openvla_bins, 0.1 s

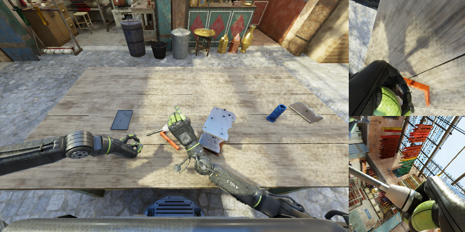R -7 4 534, -24 -65 72, -53 -53 -66, 0, tips 15 43 122, 21 49 125, 4 45 121, -12 47 122, -27 89 109. L -152 104 544, 46 -39 80, -45 -88 -17, 0, tips 18 -39 106, 19 -52 108, 7 -45 63, -10 -43 56, -22 -41 51. Base. Head 0 50. Camera 581, 0 -64 -77

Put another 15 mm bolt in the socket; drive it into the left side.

128 128 128 128 128 128 0 128 128 128 128 128 128 128 128 128 128 128 128 128 128 128 128 128 128 128 128 128 0 128 128 128 128 128 128 128 128 128 128 128 128 128 128 128 128 128 128 128 128
